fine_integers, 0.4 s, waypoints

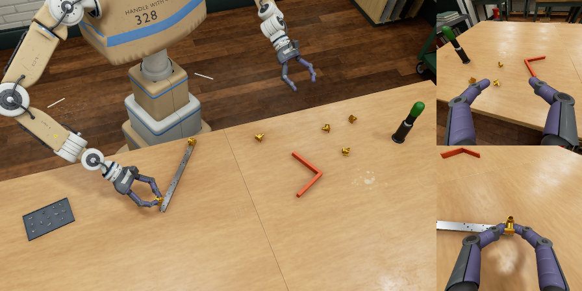R 458 -346 62, 70 40 -59, 52 -85 3, 8, tips 0 -13 145, 0 11 145. L 499 297 187, 87 -16 -47, -18 -98 0, 70, tips 0 44 146, 0 -43 147. Base. Camera 1005 -580 1131, -43 40 -81, 67 74 1
45788,-34559,6150,-25207,-7389,-12875,759,0,-1290,14520,0,1129,14523,49897,29738,18749,26055,-2375,15700,6987,0,4351,14581,0,-4296,14659,0,0,0

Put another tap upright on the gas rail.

45798,-34429,4230,-25239,-6683,-12776,0,0,-413,14187,0,-142,13943,49886,29706,18746,26046,-2379,15703,7041,0,4394,14582,0,-4327,14661,1,-1,-2
